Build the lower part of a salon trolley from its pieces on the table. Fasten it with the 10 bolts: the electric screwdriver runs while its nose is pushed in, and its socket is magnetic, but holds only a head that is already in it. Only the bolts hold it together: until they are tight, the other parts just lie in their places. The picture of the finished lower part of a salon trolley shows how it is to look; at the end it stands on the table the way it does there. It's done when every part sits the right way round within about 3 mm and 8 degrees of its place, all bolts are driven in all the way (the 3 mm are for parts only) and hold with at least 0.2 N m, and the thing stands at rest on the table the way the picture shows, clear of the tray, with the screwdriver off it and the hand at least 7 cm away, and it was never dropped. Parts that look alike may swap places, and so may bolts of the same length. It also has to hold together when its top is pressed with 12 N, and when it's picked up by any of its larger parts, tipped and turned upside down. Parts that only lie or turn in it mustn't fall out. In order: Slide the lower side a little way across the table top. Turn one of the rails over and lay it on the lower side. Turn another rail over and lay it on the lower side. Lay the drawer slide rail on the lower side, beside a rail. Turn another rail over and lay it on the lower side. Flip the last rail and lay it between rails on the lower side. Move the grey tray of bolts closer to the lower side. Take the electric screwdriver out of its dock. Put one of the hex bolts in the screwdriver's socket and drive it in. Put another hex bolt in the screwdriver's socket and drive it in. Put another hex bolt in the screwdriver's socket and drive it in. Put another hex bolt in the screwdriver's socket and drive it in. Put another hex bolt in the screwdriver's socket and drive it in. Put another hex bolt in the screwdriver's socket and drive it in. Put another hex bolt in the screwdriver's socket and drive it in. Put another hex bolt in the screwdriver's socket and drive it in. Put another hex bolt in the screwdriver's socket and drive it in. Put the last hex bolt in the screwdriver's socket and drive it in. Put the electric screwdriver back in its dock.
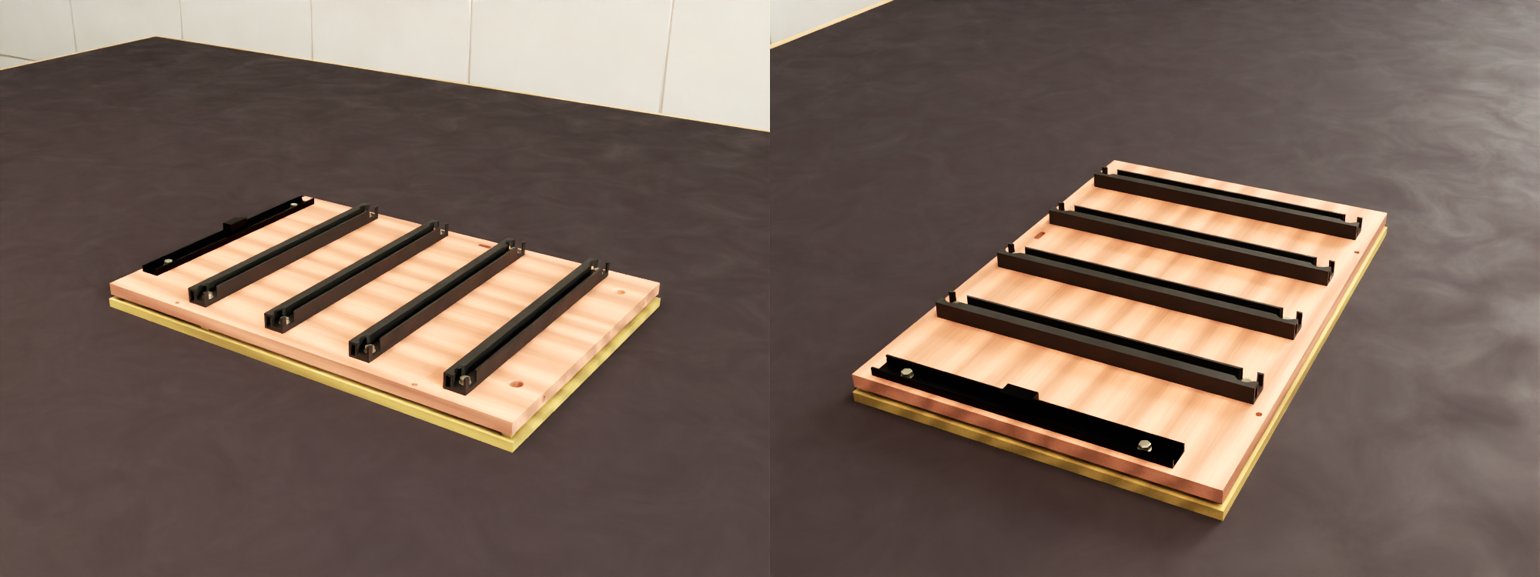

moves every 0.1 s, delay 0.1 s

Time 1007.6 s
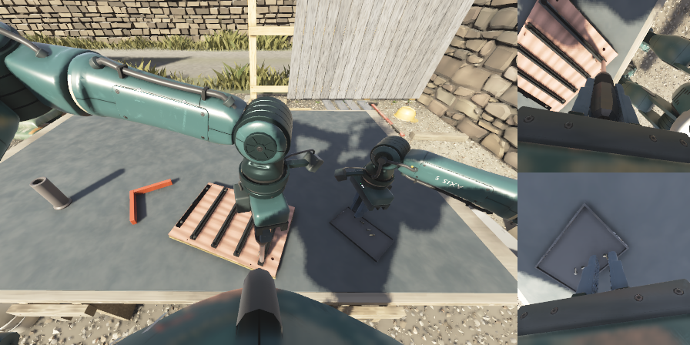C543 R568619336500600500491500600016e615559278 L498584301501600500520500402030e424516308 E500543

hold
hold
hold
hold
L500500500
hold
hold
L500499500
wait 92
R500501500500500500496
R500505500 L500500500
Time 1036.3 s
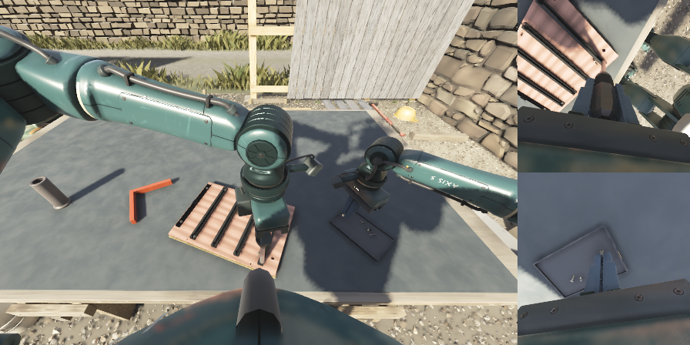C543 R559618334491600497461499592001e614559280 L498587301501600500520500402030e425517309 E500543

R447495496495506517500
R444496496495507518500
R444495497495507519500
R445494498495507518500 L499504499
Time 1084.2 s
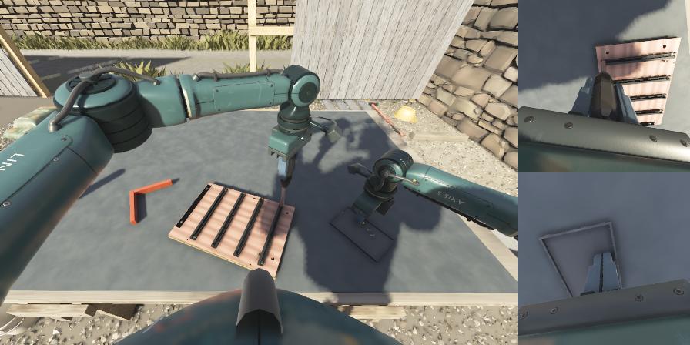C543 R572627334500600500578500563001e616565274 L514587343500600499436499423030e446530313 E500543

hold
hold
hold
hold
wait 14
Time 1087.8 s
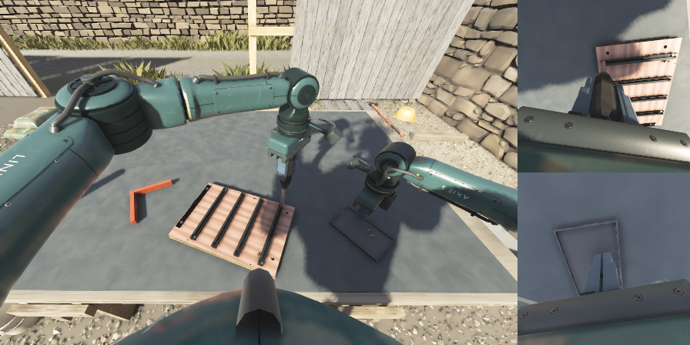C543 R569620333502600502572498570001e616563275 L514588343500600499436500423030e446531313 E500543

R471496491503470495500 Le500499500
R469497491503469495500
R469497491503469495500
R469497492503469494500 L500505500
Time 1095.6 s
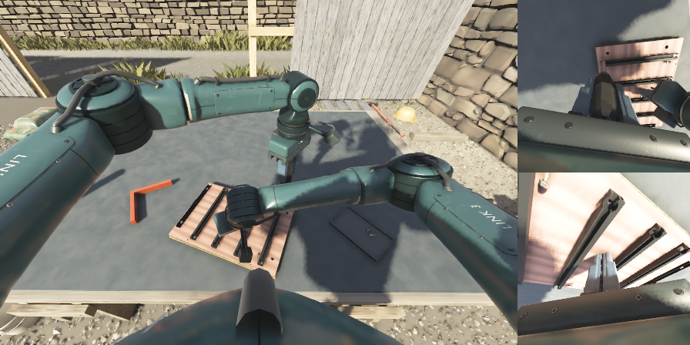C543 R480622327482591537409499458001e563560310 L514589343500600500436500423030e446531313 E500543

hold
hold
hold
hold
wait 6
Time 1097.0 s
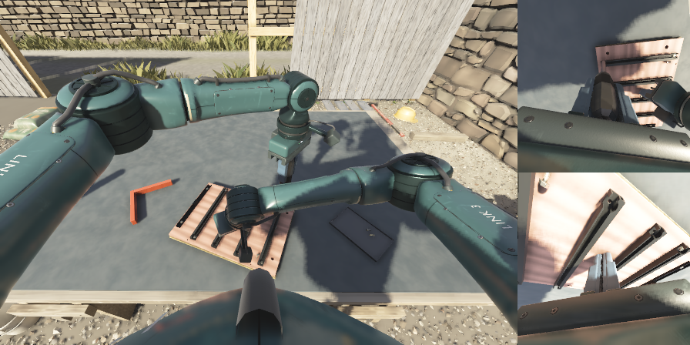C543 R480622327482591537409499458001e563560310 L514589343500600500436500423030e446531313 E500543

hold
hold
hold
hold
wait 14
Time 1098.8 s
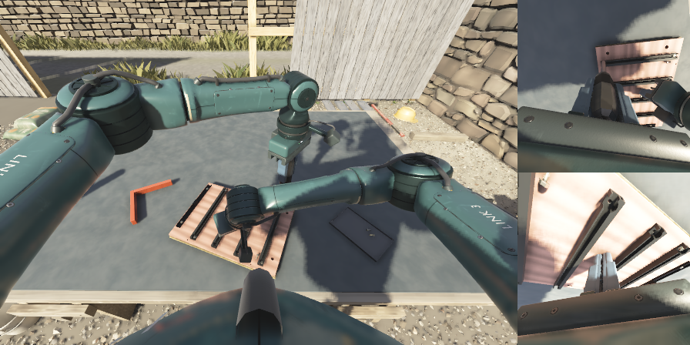C543 R480622327482591537409499458001e563560310 L514589343500600500436500423030e446531313 E500543

hold
hold
hold
hold
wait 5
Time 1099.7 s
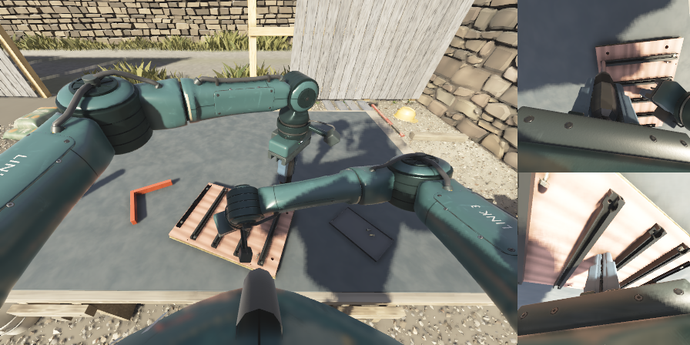C543 R480622327482591537409499458001e563560310 L514589343500600500436500423030e446531313 E500543

hold
hold
hold
hold
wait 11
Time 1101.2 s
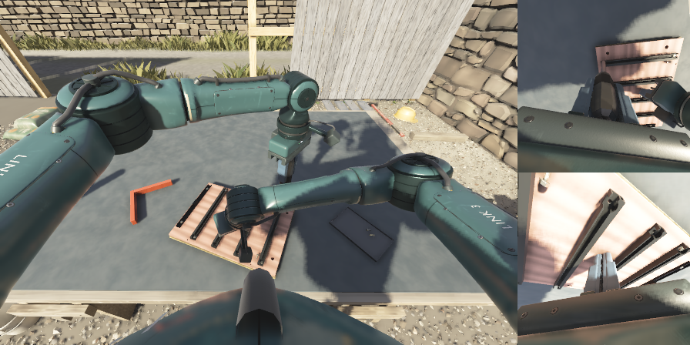C543 R480622327482591537409499458001e563560310 L514589343500600500436500423030e446531313 E500543

hold
hold
hold
hold
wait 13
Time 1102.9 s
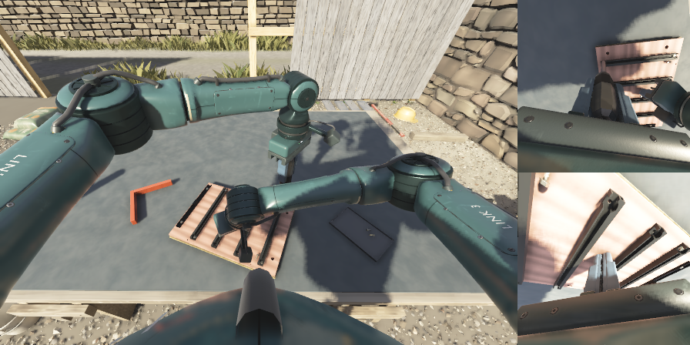C543 R480622327482591537409499458001e563560310 L514589343500600500436500423030e446531313 E500543

hold
hold
hold
hold
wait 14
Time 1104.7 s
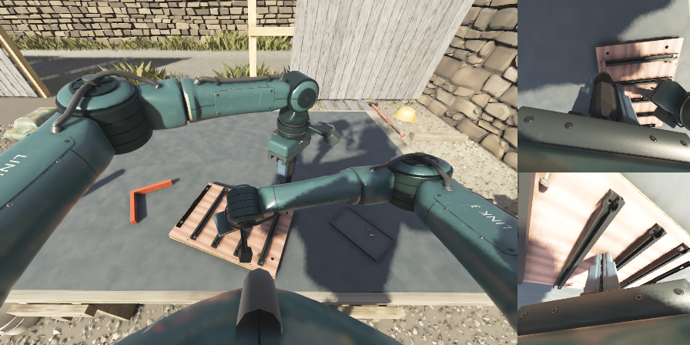C543 R480622327482591537409499458001e563560310 L514589343500600500436500423030e446531313 E500543

hold
hold
hold
hold
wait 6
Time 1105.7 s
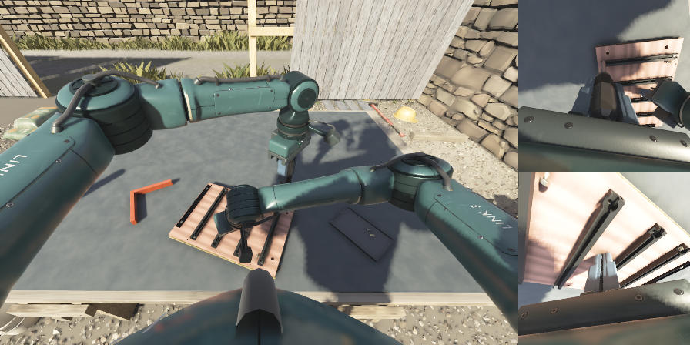C543 R480622327482591537409499458001e563560310 L514589343500600500436500423030e446531313 E500543

hold
hold
hold
hold
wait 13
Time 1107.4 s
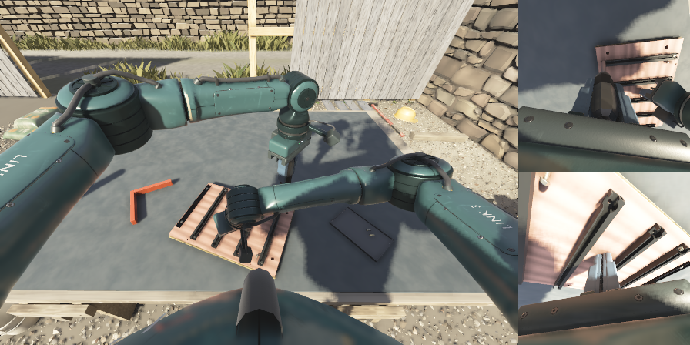C543 R480622327482591537409499458001e563560310 L514589343500600500436500423030e446531313 E500543

L500503500
L500501500
L499495500
L499489500
L493480501
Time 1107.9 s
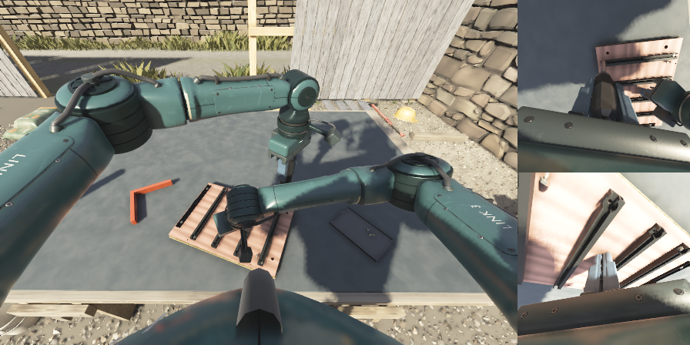C543 R480622327482591537409499458001e563560310 L514588343500600500436500423030e445530313 E500543

L486473501
R500502500 L475474503
R500497499 L465478503e469486497
R500490499498503501500 L457481504
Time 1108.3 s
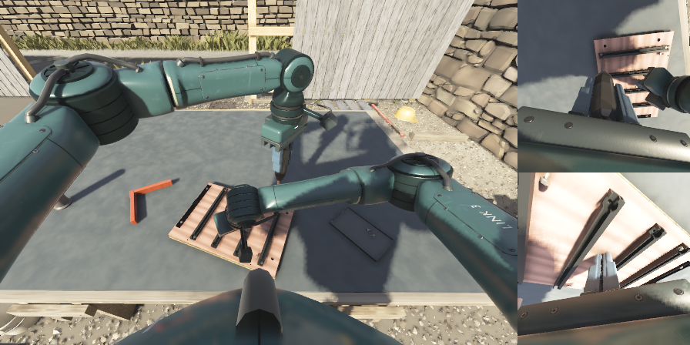C543 R480622327482591536409499458001e563560310 L507578344500600499436500423030e436525312 E500543

R500484499497507504500 L453482503
R501485499494513508500 L451482503
R502490499492518511500 L450483503e459492490
R502493498490522514500 L450483503
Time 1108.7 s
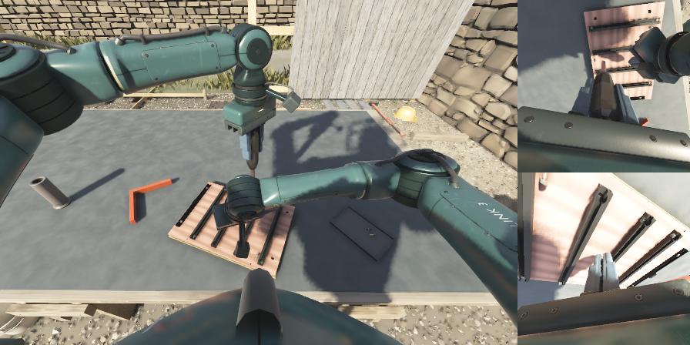C543 R480616326480592533405489471001e566559309 L487570345500600499436500423030e419521309 E500543

R501495498489524515500 L451484503
R502497498488525516500 L457486502
R502497499487525516500 L465487501e476495487
R502497498487525515500 L479489498
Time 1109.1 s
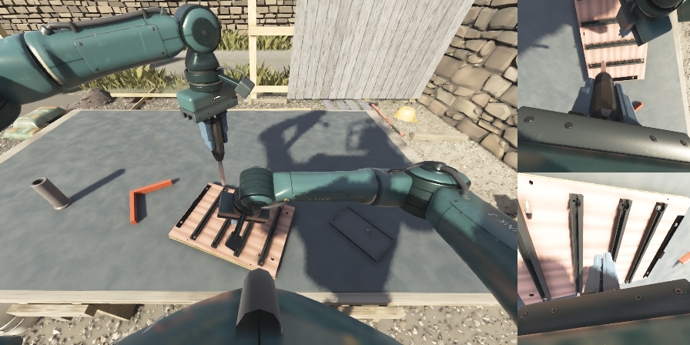C543 R481615325472592527405470503001e571564307 L470565346500600499436500423030e408521305 E500543

R502496498486525514500 L490491496
R502496498485525514500 L500493494
R502497498483524513500 L505494493
R502497498483524512500 L508495492
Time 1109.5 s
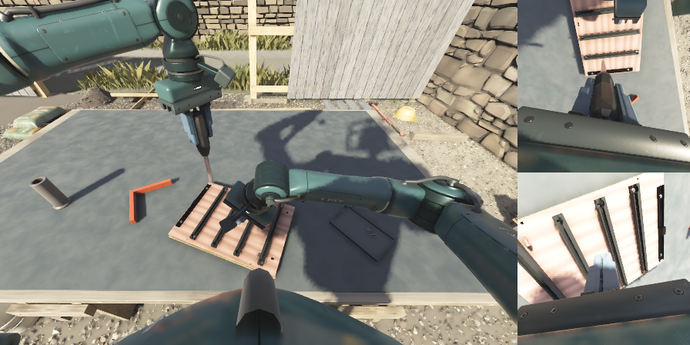C543 R481612325461590521422456544001e577570303 L464561345500600499436499423030e404518302 E500543

R501496498482524512500 L508496493
R501496498482524512500 L508496493
R502496498482524512500 L507495492
R502496498481523511500 L507495492
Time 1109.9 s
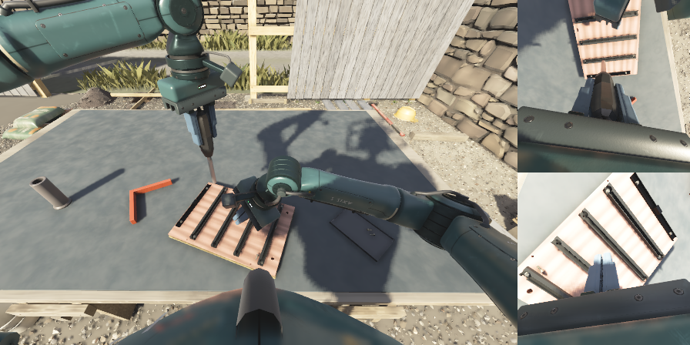C543 R482611324452587513450461577001e580575299 L467559342500600499436499423030e405517302 E500543

R502495498480522509500 L507495493
R502495498479522508500 L508495493
R502496498478522508500 L508495492
R502496498477522508500 L508495492
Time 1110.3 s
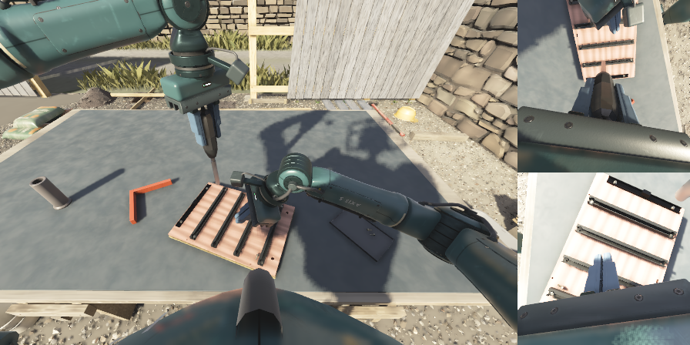C543 R483608323442581505488485598001e583581294 L471557338500600499436499423030e406516302 E500543

R502496498477521508500e503512488 L508495493
R502496498477521507500 L507495493
R502496498476521507500 L507496492
R502496498476520506500 L507496492
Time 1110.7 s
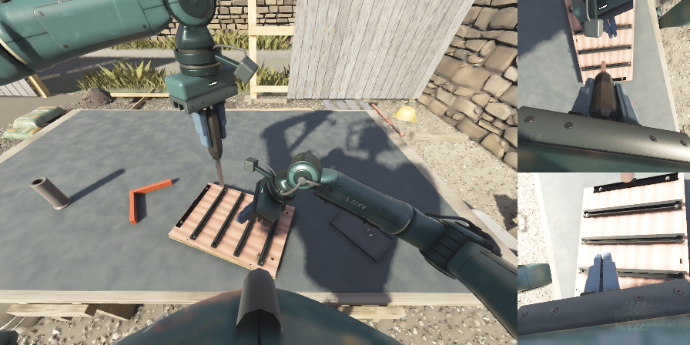C543 R484607322434575498519519596001e585586290 L474556335500600499436499423030e408515303 E500543

R502495498475519505500 L508495493
R502495498474518504500 L508495493
R503495498473518503500 L507495492
R503496498473517503500 L507495492
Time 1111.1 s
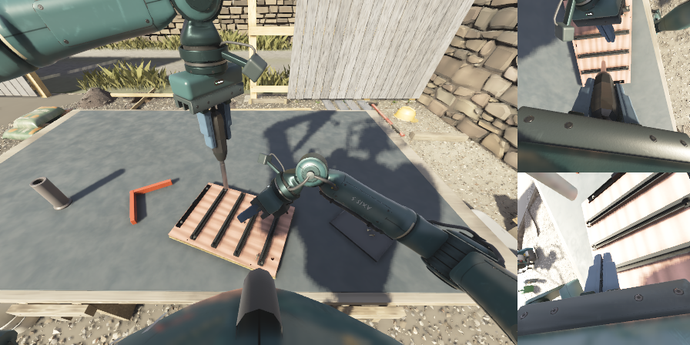C543 R485605322428569491538550578001e585588288 L477555332500600499436499423030e409514303 E500543

R502495499473517503500 L507495492
R502495498473516502500 L508495493
R502495498472516502500 L508495493
R503495498472515501500 L508495492e505493499
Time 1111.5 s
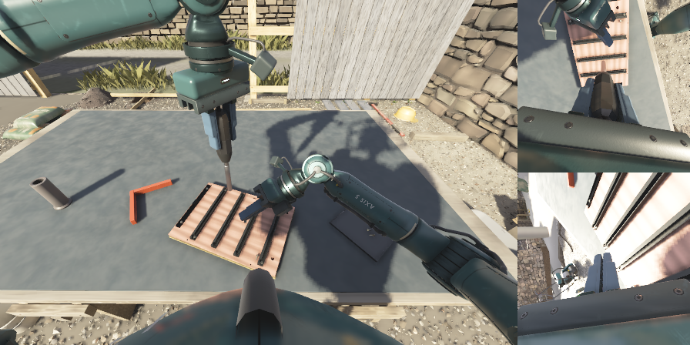C543 R486603321422561484551576541001e585589285 L480553329500600499436500423030e411513303 E500543

R503495498471514500500 L507495492
R503495498470513499500 L507495493
R502495498470512499500 L508495493
R502495498470512499500 L508495492
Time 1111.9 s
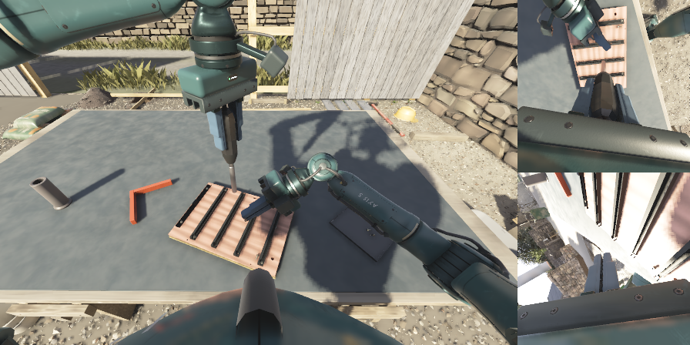C543 R487601320418551475555583490001e586591284 L483551326500600499436500423030e413510303 E500543

R503495498470512498500 L507495492
R503495498470511498500 L507495492
R503495498470510497500 L507495492
R503495498469509496500 L508495492
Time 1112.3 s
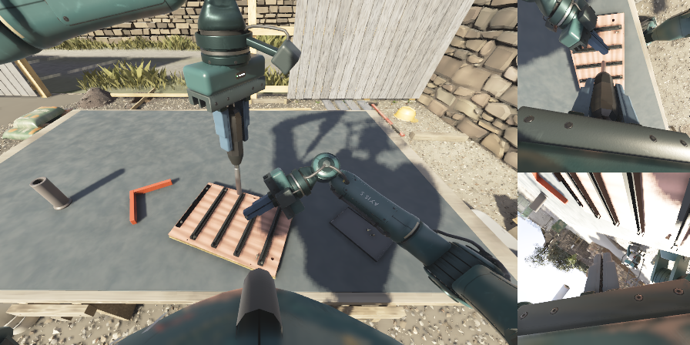C543 R488599320415542470552571452001e586591283 L486549323500600499436500423030e415509303 E500543

R504495498469507495500 L507495493
R504495498469507496500 L507496493
R503495498469507496500e498503499 L506497493
R503495498471506496500 L506500494
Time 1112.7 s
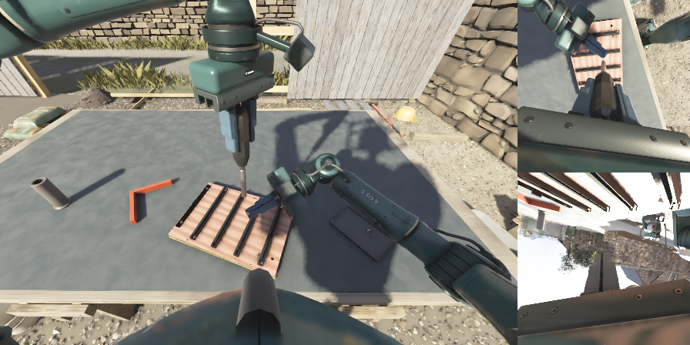C543 R490597319413531462547534419001e586591283 L489547319500600499436500423030e418507303 E500543

R502495499475505496500 L504505496
R502496499481504497500 L503510498
R501498500488502498500 L501512499
R500500500494501499500 L501510499
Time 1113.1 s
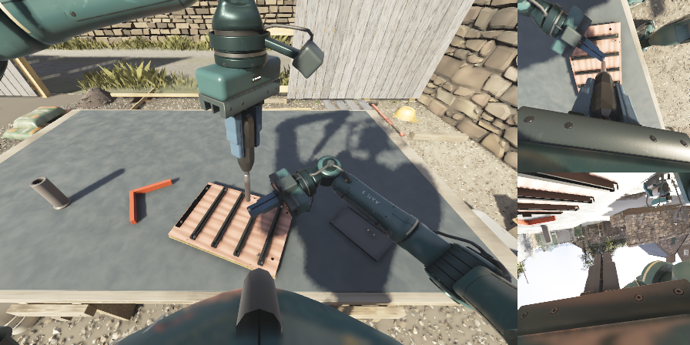C543 R491595318411523459543505410001e586591283 L491549318500600499436500423030e418508304 E500543

L500507500
R500500499 L500503500e499499499
hold
hold
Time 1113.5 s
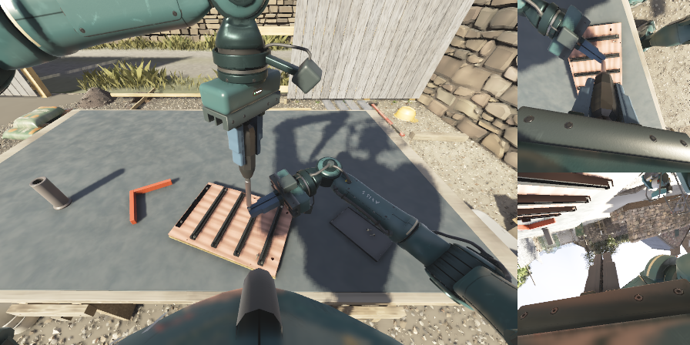C543 R491595318411521459542500409001e587591283 L491553318500600499436500423030e418509304 E500543

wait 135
L500500500
L500504500
L500507500
L500506500
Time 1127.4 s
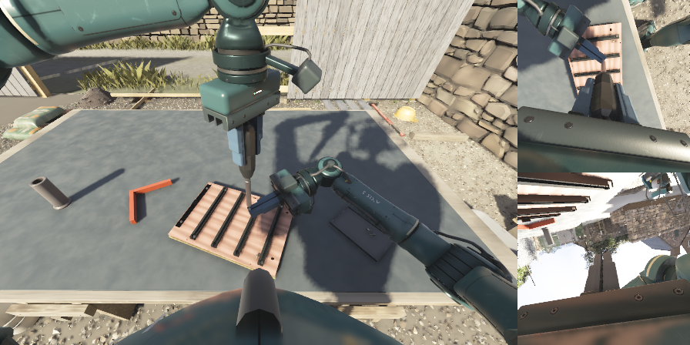C543 R491594318411521459542500409001e587591283 L491553318500600499436500423030e418509304 E500543

R500499500 L500504500
L500503500
L500503500500502500500
L500502500500508500500
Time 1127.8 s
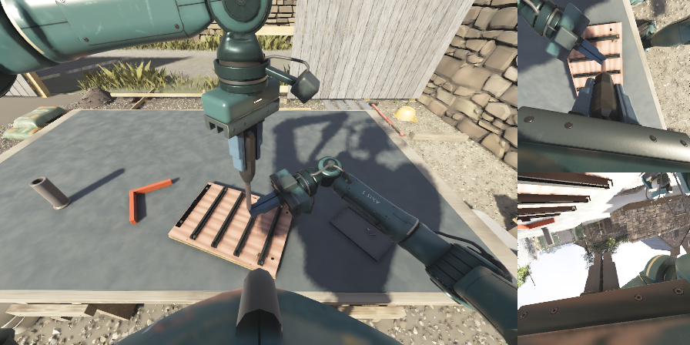C543 R491594318411521459542500409001e587591283 L491556318500600499436500423030e417511305 E500543

L500502500500513500500
L500501500500516500500
L500501500500514500500
L500501500500501500500e499498499
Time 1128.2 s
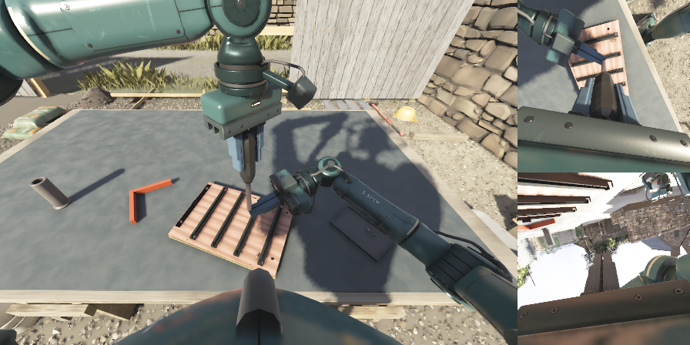C543 R491595318411522459542500409001e587591283 L491557318500600499425500434030e418512305 E500543

L500501500500488500500
L500500500500482500500
L500500500500481500500
L500501500500480500500
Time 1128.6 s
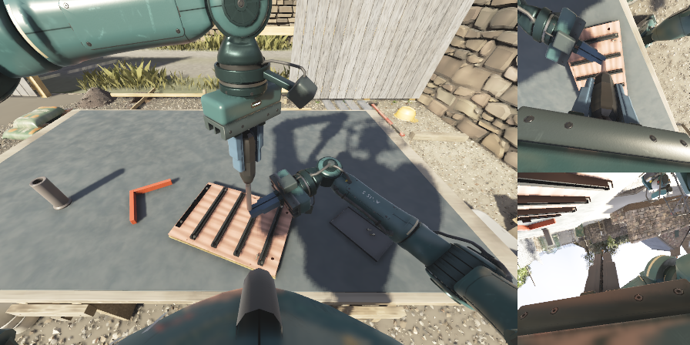C543 R491595318411522459542500409001e587591283 L491557318500600499434500425030e417511305 E500543

L500501500500480500500
L500501500500481500500
L500501500500481500500e500493497
L500501500500481500500
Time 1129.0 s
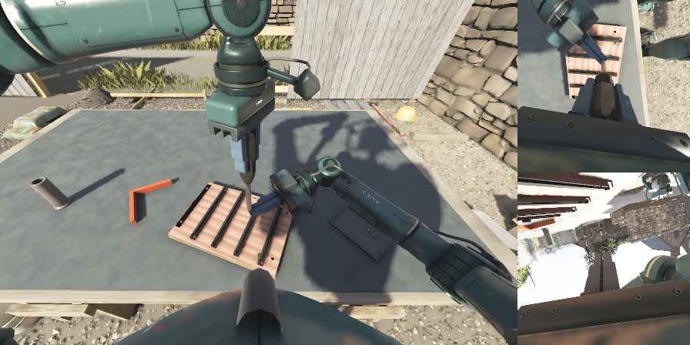C543 R491595318411522459542500409001e587591283 L491557318501600499457500410030e417509304 E500543

L500500500500481500500
L500500500500481500500
L500500500500481500500
L500499500500481500500
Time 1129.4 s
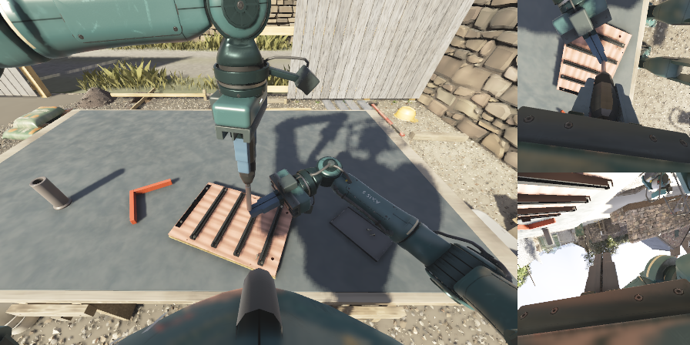C543 R491594318411521459542500409001e587591283 L491557318501600500484500401030e417507303 E500543

L500499500500481501500
L500500500500481501500e501493497
L500500500500481500500
L499500500500481500500
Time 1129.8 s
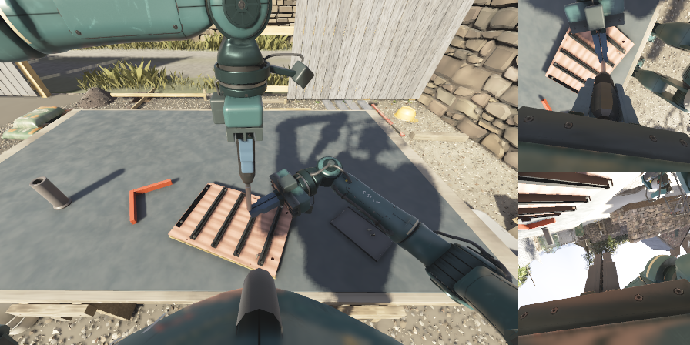C543 R491594318411521459542500409001e586591283 L491557318500600500512500401030e417505302 E500543

L499500500500484500500
L500500500500496500500
L500500500500508501500
L500501500500509501500
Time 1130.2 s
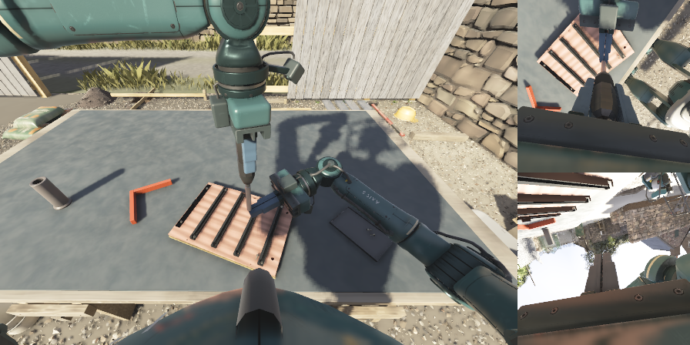C543 R491594318411521459542500409001e586591283 L491557318501600500527500404030e417505302 E500543

L500501500500504500500
hold
hold
hold
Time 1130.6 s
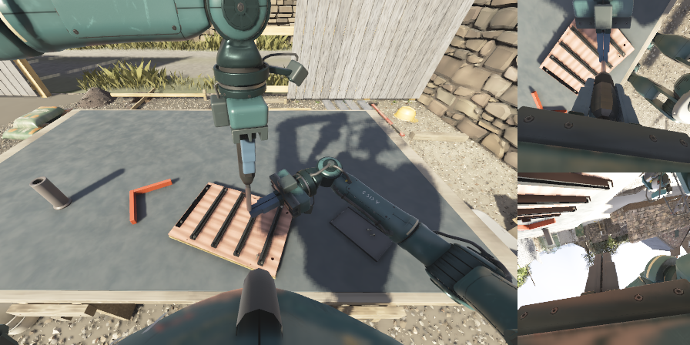C543 R491595318411521459542500409001e587591283 L491557318501600500519500402030e417506302 E500543

hold
hold
hold
hold
hold
hold
hold
hold
hold
hold
hold
hold
hold
hold
hold
hold
hold
hold
hold
L500499500
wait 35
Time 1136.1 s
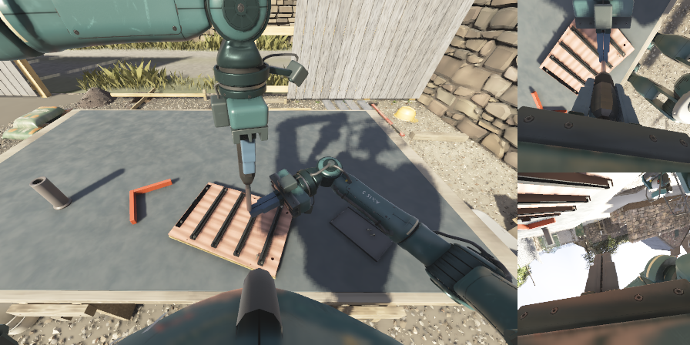C543 R491594318411521459542500409001e587591283 L491557318501600500519500402030e417506302 E500543

hold
hold
hold
hold
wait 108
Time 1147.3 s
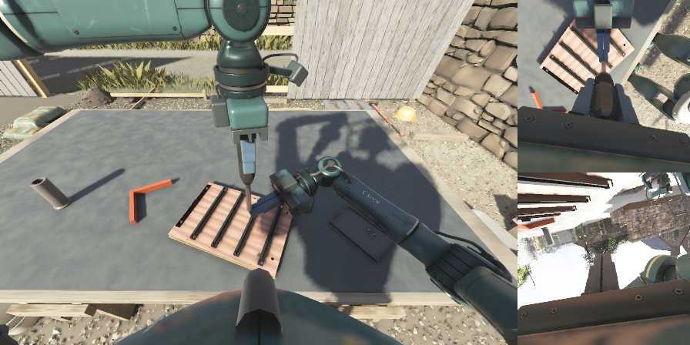C543 R491594318411521459542500409001e587591283 L491557318501600500519500402030e417506302 E500543

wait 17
L500498500
L500496500
hold
L500496500
hold
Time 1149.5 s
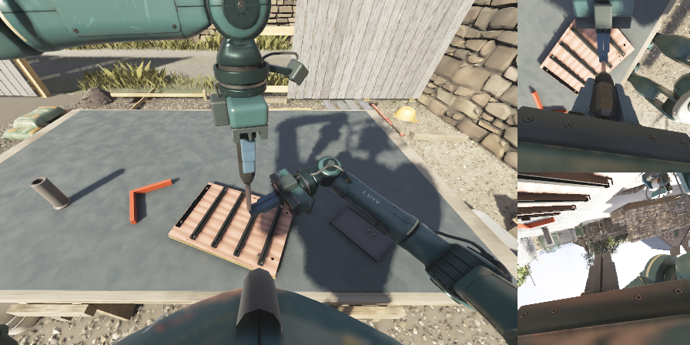C543 R491594318411521459542500409001e586591283 L491557318501600500519500402030e417506302 E500543

hold
hold
hold
hold
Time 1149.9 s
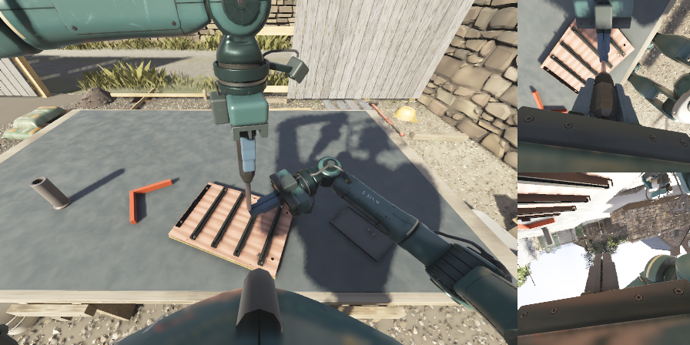C543 R491594318411521459542500409001e586591283 L491556318501600500520500402030e417505302 E500543

hold
hold
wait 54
L500497499
L500495499
